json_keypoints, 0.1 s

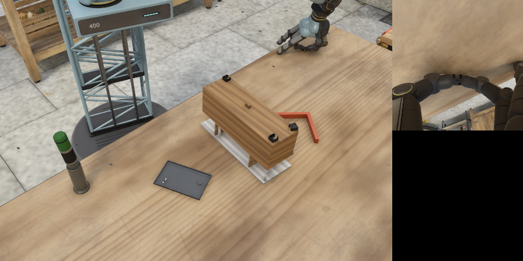R 301 776 772, -25 6 -97, -44 -90 6, 11, tips 0 -19 158, 30 109 169, 0 16 160, -30 105 171. Base. Camera 1377 -184 1638, -65 28 -71, 39 92 0
{"arm": {"points": [330.6, 768.4, 888.5, 307.5, 789.6, 771.6, 293.8, 761.5, 773.4], "thumb": [0.0, -18.7, 157.8], "index": [30.3, 108.8, 169.1], "middle": [0.0, 15.9, 160.1], "ring": [-30.3, 105.2, 171.3]}, "base": [0.0, 0.0, 0.000]}

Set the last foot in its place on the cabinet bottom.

{"arm": {"points": [330.6, 768.4, 890.1, 305.1, 784.8, 773.5, 296.3, 766.9, 774.6], "thumb": [0.0, -15.2, 156.2], "index": [30.3, 101.5, 173.6], "middle": [0.0, 10.9, 158.1], "ring": [-30.3, 100.2, 174.3]}, "base": [0.0, 0.1, 0.000]}
